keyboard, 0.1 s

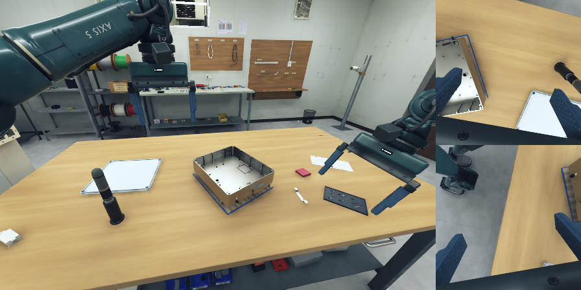R 306 260 282, -44 90 -3, -54 -23 81, 110. L -121 117 369, 0 100 0, -99 0 -16, 110. Base. Head -9 27. Camera 522, 0 46 89, 100 0 0

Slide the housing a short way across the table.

R> a10 f2 w2 k1 l1
